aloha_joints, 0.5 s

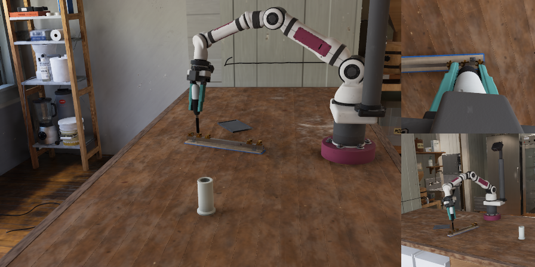R joints 14 52 60 -7 79 -109, 533 -74 141, 10 23 -97, 91 -41 -1, 30. Camera 206 1356 516, 20 -93 -31, -98 -20 -4
[0.250, 0.905, 1.045, -0.120, 1.376, -1.897, 0.38]

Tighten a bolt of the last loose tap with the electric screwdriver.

[0.249, 0.920, 1.034, -0.115, 1.366, -1.894, 0.00]
